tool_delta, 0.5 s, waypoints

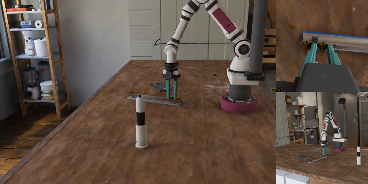R 155 474 1374, 0 100 -1, -88 1 47, 24. Camera 516, -1 31 95, 100 4 0

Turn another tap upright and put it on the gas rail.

R469516464499500501523
